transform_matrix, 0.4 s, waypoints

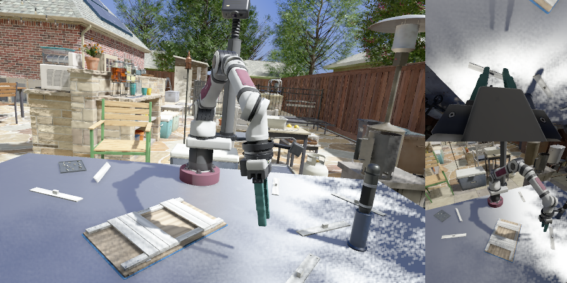R 512 180 112, 10 18 -98, -94 34 -3, 30. Camera 1064 57 396, -98 -1 -21, -3 100 7
matrix: -0.333 -0.938 0.095 0.512 -0.921 0.345 0.180 0.180 -0.202 -0.028 -0.979 0.112; gripper: 0.030

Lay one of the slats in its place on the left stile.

matrix: -0.590 -0.793 0.152 0.557 -0.770 0.610 0.188 0.261 -0.242 -0.007 -0.970 0.038
